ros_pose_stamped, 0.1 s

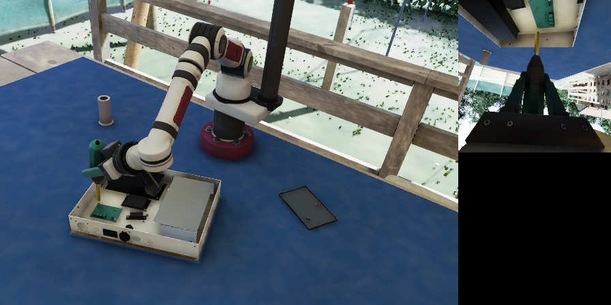R 477 -67 159, -7 -81 -59, 99 1 -12, 34. Camera 969 546 768, -71 -39 -58, -54 84 9
pose: {position: {x: 0.4774, y: -0.0674, z: 0.1590}, orientation: {x: 0.607, y: 0.652, z: -0.357, w: 0.282}}
gripper: {position: 0.0338}

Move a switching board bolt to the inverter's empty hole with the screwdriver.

pose: {position: {x: 0.4817, y: -0.0590, z: 0.1575}, orientation: {x: 0.597, y: 0.646, z: -0.378, w: 0.291}}
gripper: {position: 0.0000}
